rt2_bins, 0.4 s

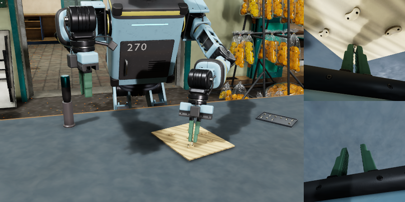R 681 -321 238, 1 0 -100, 96 27 1, 26. L 661 31 35, 27 -19 -94, 50 86 -3, 6. Base. Camera 1589 -350 513, -92 23 -32, 24 97 0

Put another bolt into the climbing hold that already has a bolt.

0 128 128 128 128 128 128 194 128 128 125 128 128 128 243 128 128 128
